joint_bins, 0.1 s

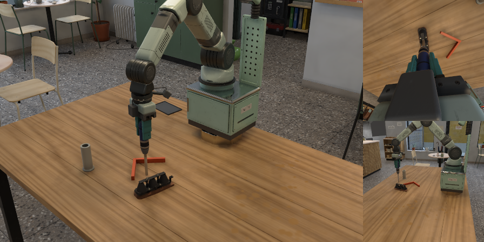R joints -11 38 1 91 -1 49 24, 526 72 244, 2 0 -100, -20 -98 0, 31. Camera 1294 985 883, -65 -62 -45, -69 73 -1

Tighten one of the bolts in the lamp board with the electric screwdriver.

128 126 128 127 128 131 128 0
